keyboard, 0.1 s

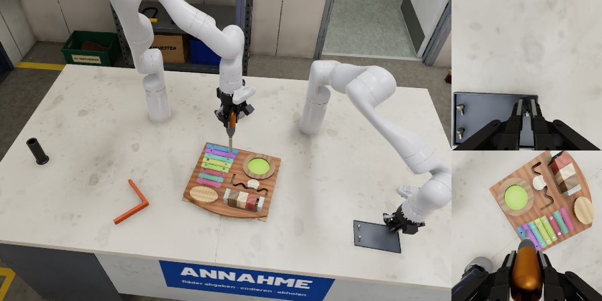R 19 885 918, 2 100 -1, -72 1 -69, 34. L 567 1066 598, 3 98 19, 99 0 -15, 11. Camera 1103, 0 75 66, 100 0 0

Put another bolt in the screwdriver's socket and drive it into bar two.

R> f2 x34 L> z3
